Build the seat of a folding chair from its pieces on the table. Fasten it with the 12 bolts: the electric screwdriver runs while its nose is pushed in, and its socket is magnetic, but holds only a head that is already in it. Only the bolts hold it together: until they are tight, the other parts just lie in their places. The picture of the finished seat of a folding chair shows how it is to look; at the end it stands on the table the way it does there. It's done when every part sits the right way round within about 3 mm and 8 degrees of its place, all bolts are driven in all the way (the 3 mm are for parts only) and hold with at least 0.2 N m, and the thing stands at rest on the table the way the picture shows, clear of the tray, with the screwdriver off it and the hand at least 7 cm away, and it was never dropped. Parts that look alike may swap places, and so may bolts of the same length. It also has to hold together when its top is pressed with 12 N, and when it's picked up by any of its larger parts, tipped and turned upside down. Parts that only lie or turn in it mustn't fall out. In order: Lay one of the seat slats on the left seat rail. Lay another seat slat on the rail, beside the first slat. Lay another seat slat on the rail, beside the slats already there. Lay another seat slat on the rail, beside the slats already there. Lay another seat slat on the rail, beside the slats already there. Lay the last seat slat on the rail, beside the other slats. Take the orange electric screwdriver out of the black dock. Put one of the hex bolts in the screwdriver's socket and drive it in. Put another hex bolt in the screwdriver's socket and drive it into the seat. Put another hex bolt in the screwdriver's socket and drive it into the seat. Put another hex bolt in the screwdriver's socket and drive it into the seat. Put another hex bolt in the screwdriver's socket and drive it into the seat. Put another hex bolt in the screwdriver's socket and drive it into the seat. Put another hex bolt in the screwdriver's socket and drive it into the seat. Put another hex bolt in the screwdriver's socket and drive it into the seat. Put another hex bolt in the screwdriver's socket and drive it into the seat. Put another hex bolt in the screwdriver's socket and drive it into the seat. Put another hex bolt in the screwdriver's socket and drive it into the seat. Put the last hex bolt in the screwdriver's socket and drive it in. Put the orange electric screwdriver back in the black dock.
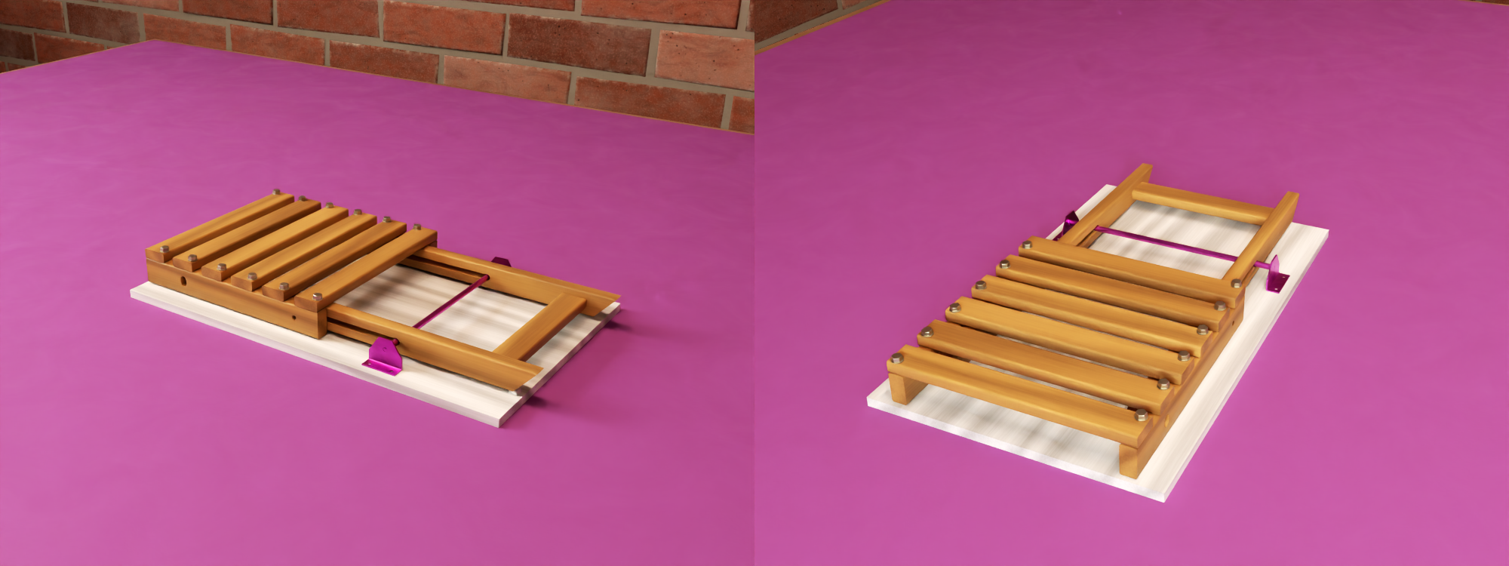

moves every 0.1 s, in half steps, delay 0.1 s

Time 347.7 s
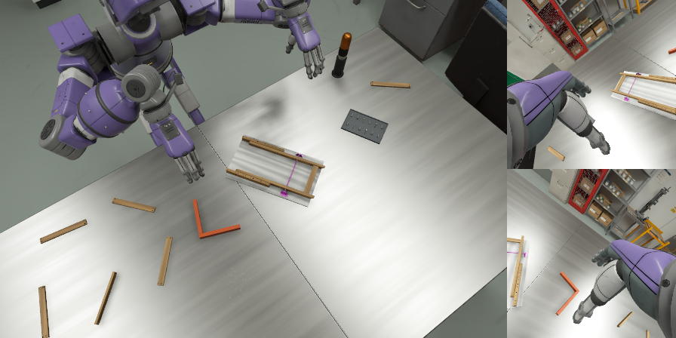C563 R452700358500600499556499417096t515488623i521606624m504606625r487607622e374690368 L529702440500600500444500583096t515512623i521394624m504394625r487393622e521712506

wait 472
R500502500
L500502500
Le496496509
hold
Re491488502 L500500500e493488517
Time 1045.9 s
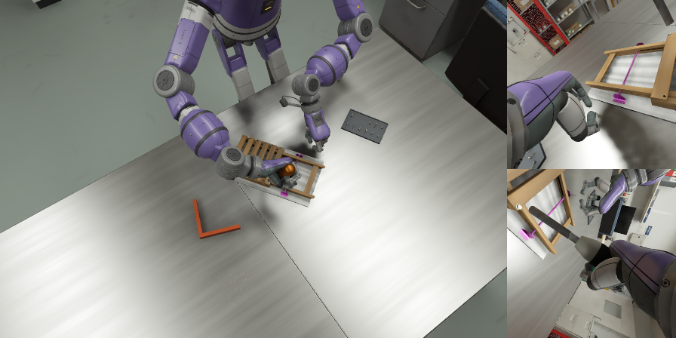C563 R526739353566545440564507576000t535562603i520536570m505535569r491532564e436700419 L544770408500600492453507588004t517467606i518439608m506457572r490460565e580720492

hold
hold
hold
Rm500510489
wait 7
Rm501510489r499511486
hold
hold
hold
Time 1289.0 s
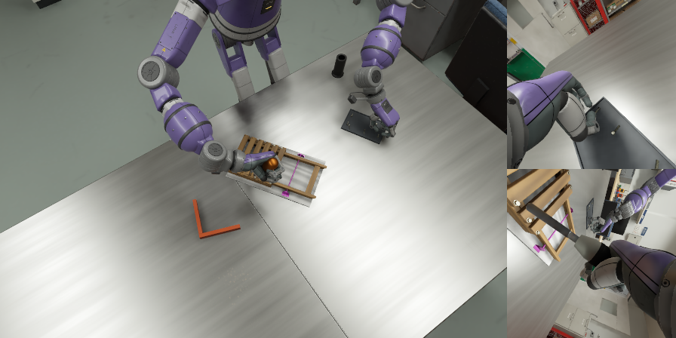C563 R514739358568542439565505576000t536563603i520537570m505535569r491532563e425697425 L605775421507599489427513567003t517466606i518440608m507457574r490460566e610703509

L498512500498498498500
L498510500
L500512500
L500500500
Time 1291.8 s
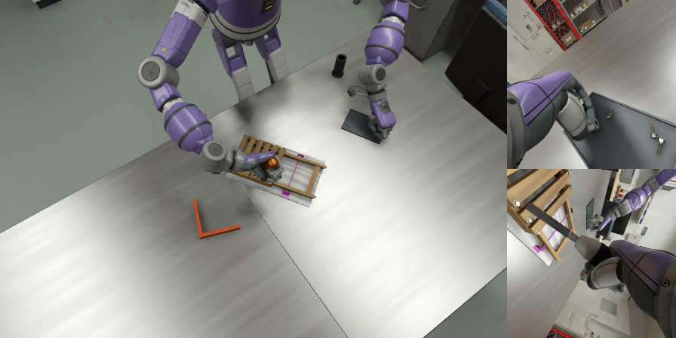C563 R514739358568542439565505576000t536563603i520537570m506536569r491532563e425697425 L603777423503599488451512587000t518461604i519446606m507457571r490459564e613700515

Lt500497500m500500497r500500497
Rm500509487 Li501503499m500500497r500500497
Lt501496499i501504499m500500497r500500497
Lt500498500i500501500m500500497r500499497
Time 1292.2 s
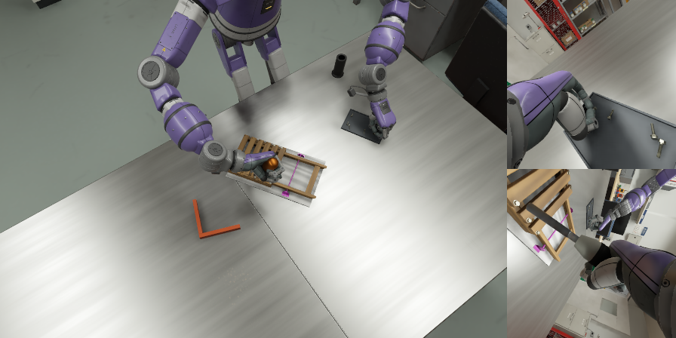C563 R514739358568542439565505576000t536563603i520537570m506535569r491532563e425697425 L603777423503599488451512586000t518461605i520447607m507457567r490459559e613700515

Lt500502501i499498501m500499498
L500502500m500499502r500500502
L502504500t500501501i500499501m500500502r500500502
Lt500499500i501501500m500501500r500501500
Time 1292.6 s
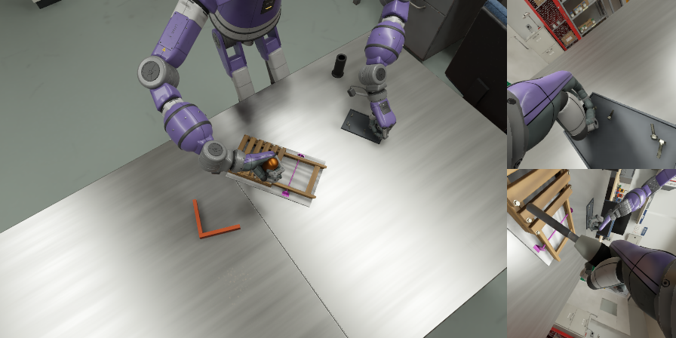C563 R514738358568542439565505576000t536563603i520537570m506535569r491532563e425697425 L603777423503599488451512586000t518461605i519445608m507456567r490459560e613700515

Lt500497501i501504500m499500507r500501506
Li500504500
L500504500t500502501i499500500
Lt500500499i500501499m500500501
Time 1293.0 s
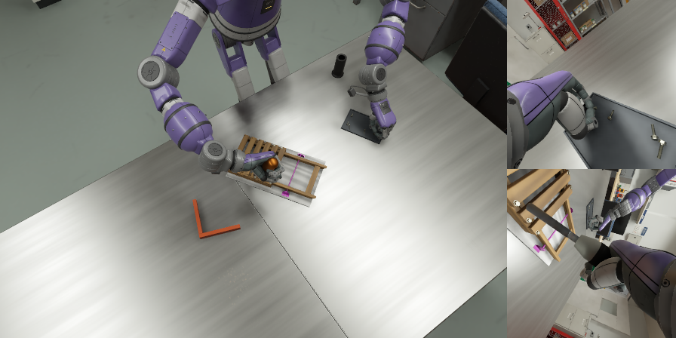C563 R514739358568542439565505576000t536563603i520537570m506535569r491532563e425697425 L603777423503599487451512586000t517460605i519447608m506456574r490460565e613700515

Lt501498499i501503498m500500497r500499498
Lr500500497
Lm500500497r500500497
Lm500500497r500500497
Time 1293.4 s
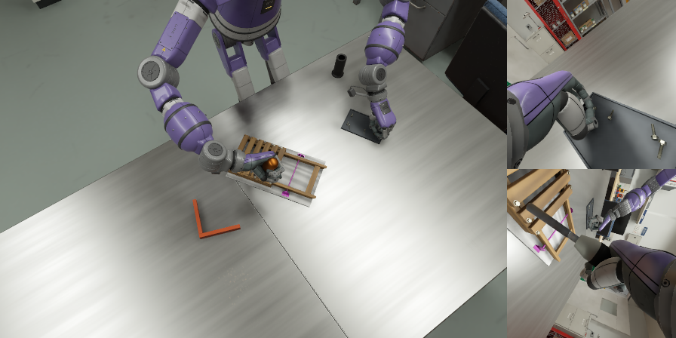C563 R514739358568542439565505576000t536563603i520537570m506535569r491532563e425697425 L603777423503599488451512586000t518460605i520447607m506456571r490460563e613701514

hold
Lm500500498r500499498
hold
Le467562536
L500500502m500500499
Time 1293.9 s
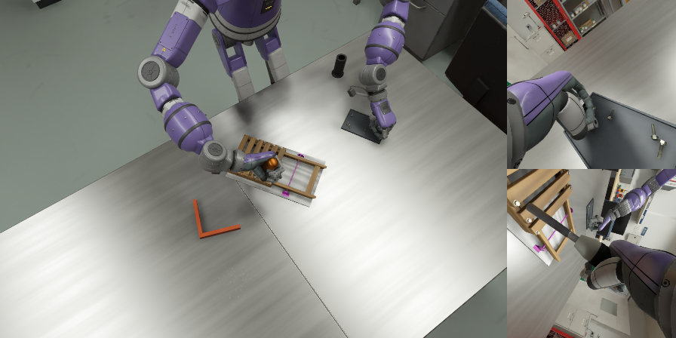C563 R514739358568542439565505576000t536563603i520537570m506535569r491532563e425697425 L603777422502599487451512587000t518460605i520447607m506456568r490459560e611704516

L504494509t500497499r500500499
L504482503i500504498m500499499
L500474500t500496498m500499498r500499498
L498476500t501495498i501505498m500499498
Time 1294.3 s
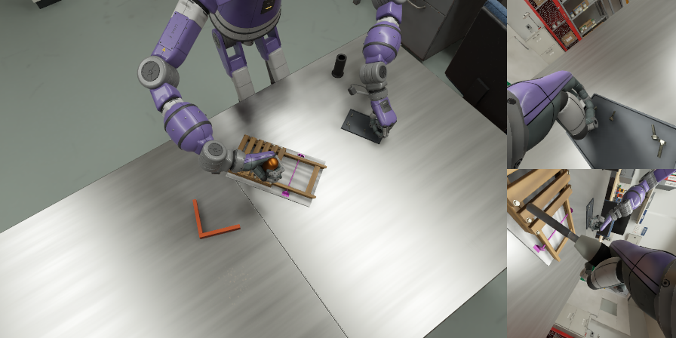C563 R514739358568542439565505576000t536563603i520537570m506535569r491532563e425697425 L603774423502599488451512587000t517460605i519447607m506456566r490458559e610707520

L500484500t501494497m500500497r500499498
L500494498i501505497
Lm500500498r499499498
hold
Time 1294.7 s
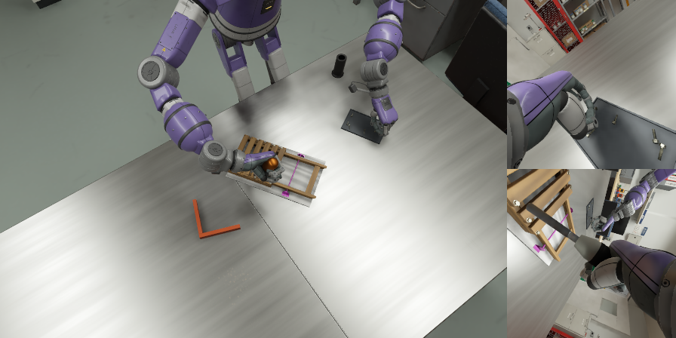C563 R514739358568542439565505576000t536563603i520537570m506535569r491532563e425697425 L603772423503599488451512586000t518460606i520448608m506455563r490457557e611706520

hold
hold
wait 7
Li500505497
hold
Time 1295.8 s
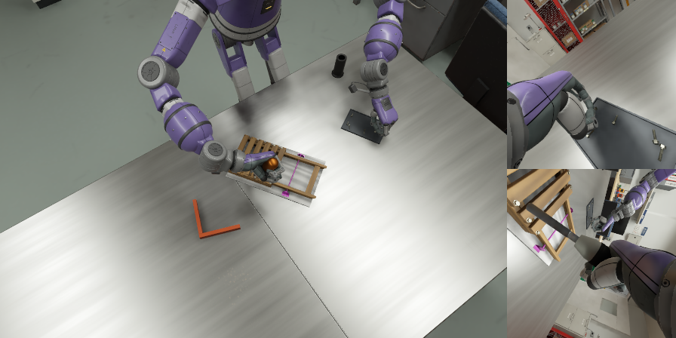C563 R514739358568542439565505576000t536563603i520537570m506535569r491532563e425697425 L603772423503599488451512586000t517460606i519448608m506455563r489457556e611706520

hold
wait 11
Li501505498
hold
hold
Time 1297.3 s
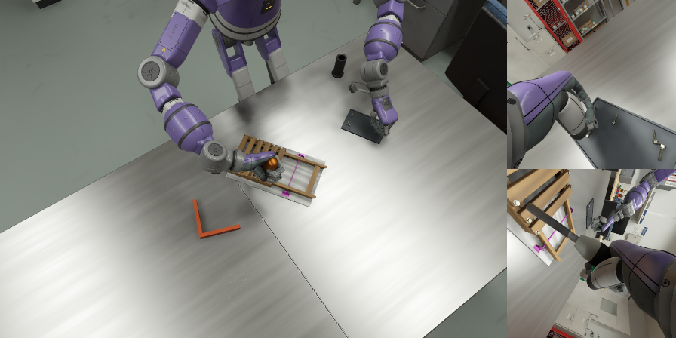C563 R514739358568542439565505576000t536563603i520537570m506535569r491532563e425697425 L603772423503599488451512586000t517460606i519448608m506455563r489457556e611706520

Lt501493496
hold
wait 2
R500496500m499510488 L500494500
R500488500 L500484500
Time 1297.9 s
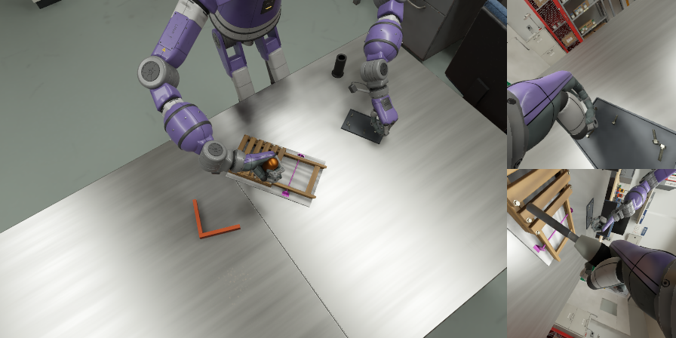C563 R514739358568542439565505576000t536563603i520537570m506535569r491532563e425697425 L603772423503599488451512586000t517460606i519448608m506455563r489457556e611706520

R498480500 L498470500
R498478502 L494456501501498504500
R500478502 L483446503502490509500
R503478507501502496500 L469442504503480517500e508484489
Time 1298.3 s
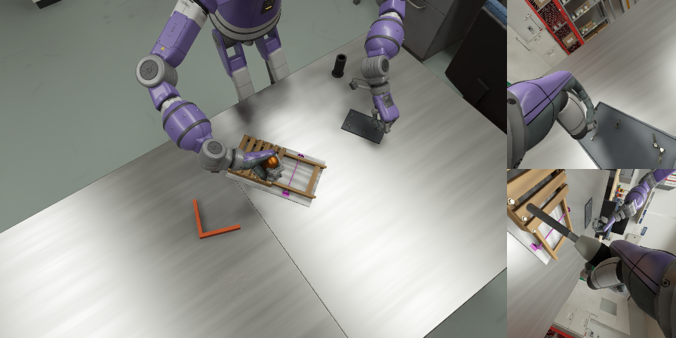C563 R514734358568542439565505576000t536563603i520537570m505536569r491532563e424695424 L601763423500599488448510585000t517460606i519448608m506455563r489457556e613704520

R508478510501504492500 L448446504502470523500
R515478515505506487500m500509487 L426452504499460526500
R524474523504508480500 L407462507491456525500
R526470533504510476500 L400470512481456517500
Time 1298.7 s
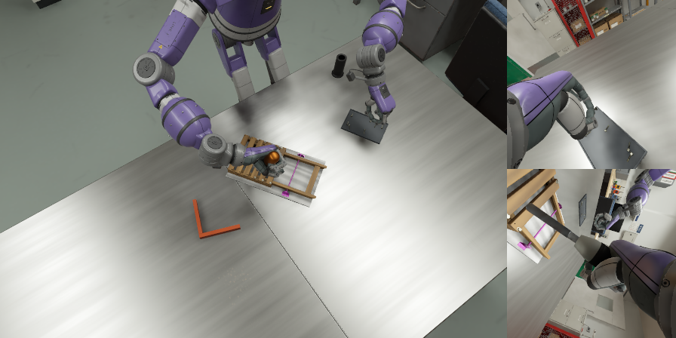C563 R517730361569536437568497573000t536563603i520537570m505535569r491532563e422696427 L587754424487598485428501569000t517460606i519448608m506455563r489457556e610706516

R529464538503512474500 L400478512466464508500e452554493
R530462536505512472500 L403486508455476500500
R530464534505512472500 L411494499448492496500
R530466536506512471500 L419502489443506499500e460544529
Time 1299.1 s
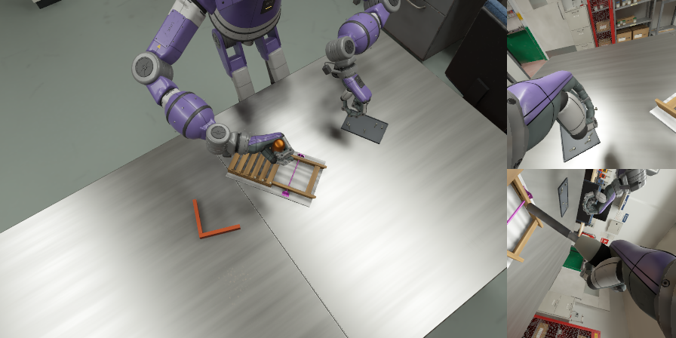C563 R524722368569525432572481566000t536563603i520536570m505535569r491532563e420701432 L568750424489589455417516553000t517460606i519448608m506455563r489457556e600717517

R530466536504514470500 L433506479444518508500
R532472537504514470500 L442510471450528519500
R532474537504514468500m501510488 L452510464460534531500e503502525
R532478537506514469500 L463510456469536543500
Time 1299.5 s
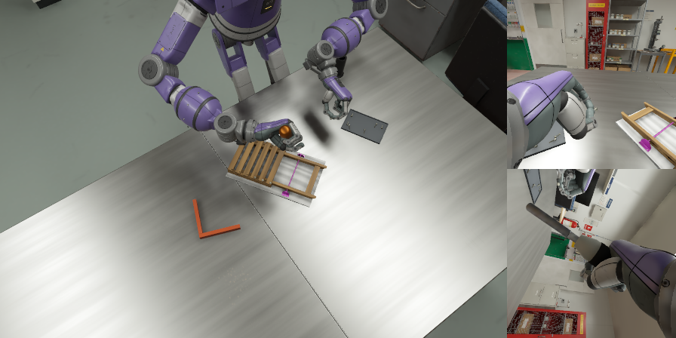C563 R529716374566513426573467560000t536563603i520536570m505535569r491532563e423713442 L556750419475569433422526556000t517459606i519447609m506455563r489457556e597721523

R530484536506514471500r499512489 L476508457479532547500
R526490533503512476500 L484508466488526541500
R527498532502508480500 L488506475494518531500
R526508525503506486500r499512490 L493502484496510520500t501498500
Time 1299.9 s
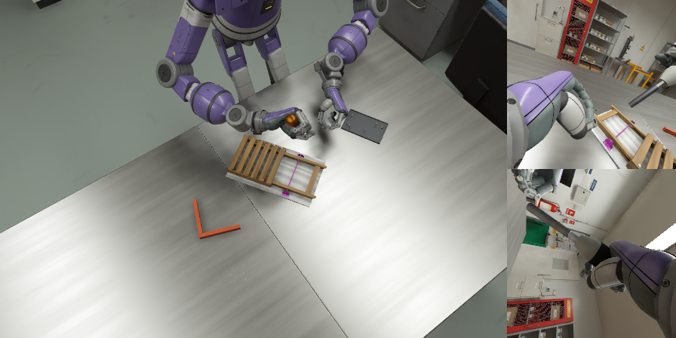C563 R535713381561502420569450552000t536563603i520536570m506535569r491532563e432726454 L550751410442547434429510570000t517458605i519448609m506455563r489457556e597721523

R525518521503504493500m500510488 L496502491498506510500m500500502r501501502
R519522516 Lm500500503e503498496
R515520509 L500500500500500502500r500501503
R509514504 Lm500500502
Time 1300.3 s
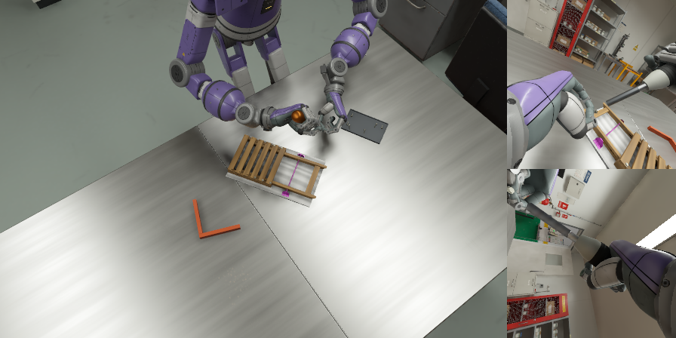C563 R539716384559500419568447550000t536563603i520536570m506535569r491532563e438730458 L549751409438544435430508571000t517458605i519448609m506455565r490458558e597721522

Rm499510487 L500500500500500500500
R502502500
R502502500
hold
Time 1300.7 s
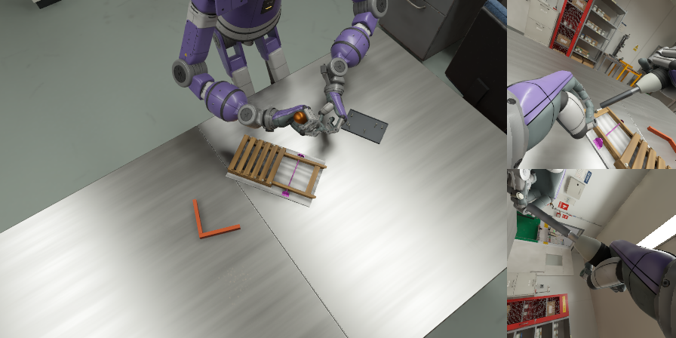C563 R540718385559500419568447550000t536563603i520536570m505535569r491532563e439731459 L549751409438543435430507571000t517458605i519448609m506456566r490458559e597721522

hold
hold
Rr499512491
hold
Rm500510488
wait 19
Rm501510487
hold
hold
hold
hold
hold
Rm500510488
hold
hold
hold
Rm499509487
hold
Rr498512490
hold
hold
hold
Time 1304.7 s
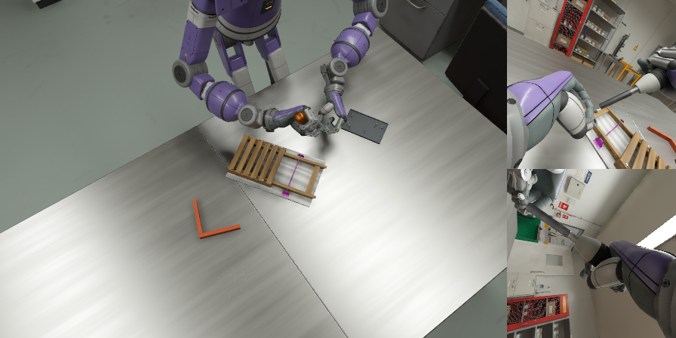C563 R540718385559500419568447550000t536563603i520537570m506536569r491532563e439731459 L549751409438543435430507571000t517458605i519448609m506456566r490458559e597721522

hold
Rm500510488r499512490
hold
hold
hold
hold
hold
hold
hold
hold
hold
Rr499512490
hold
hold
hold
Rm501510488
hold
hold
hold
hold
Rm500510488
hold
Rr500512491
hold
hold
hold
Rm499509487r499512490
hold
hold
hold
Rr498512490
hold
hold
Rm500510488
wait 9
Rr499512491
hold
hold
hold
hold
hold
hold
Rm501510488
hold
hold
Rr499512490
hold
Rm500509487
hold
hold
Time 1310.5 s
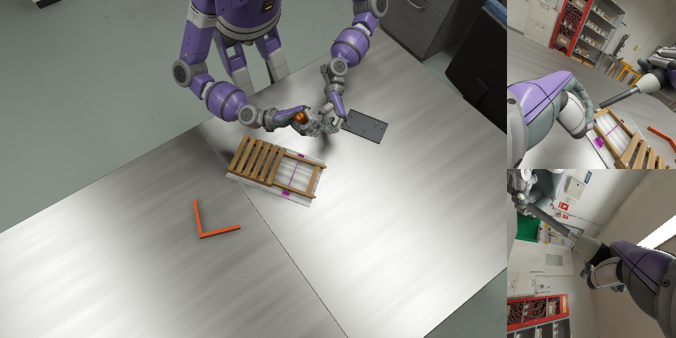C563 R540718385559500419568447550000t536563603i520537570m506536569r491532563e439731459 L549751409438543435430507571000t517458605i519448609m506456566r490458559e597721522

hold
hold
Rm499510488
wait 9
Rm500510487
hold
hold
hold
hold
hold
hold
hold
Rm501510488
hold
hold
hold
hold
hold
Rm500509487
L502500502
L504502503502500498500
Rm499510488 L509502506505500495500
L513504507508500491500
L518506512510500488500
